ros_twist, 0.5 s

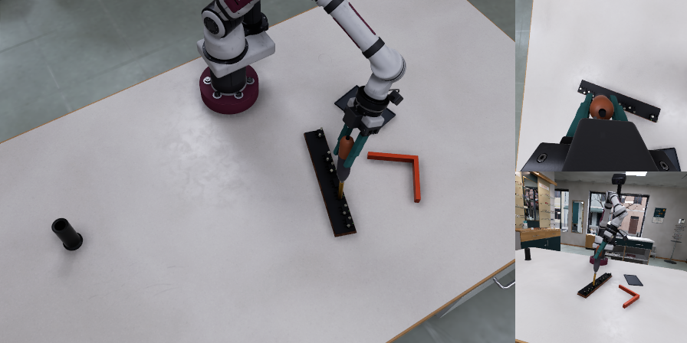R 439 67 188, 11 -37 -92, -99 5 -14, 32. Camera 888 -409 1184, -44 25 -86, 50 86 -1

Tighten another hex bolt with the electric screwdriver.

twist: {linear: {x: -0.074, y: 0.026, z: -0.016}, angular: {x: -0.16, y: -0.45, z: 0.00}}
gripper: {position: 0.000}
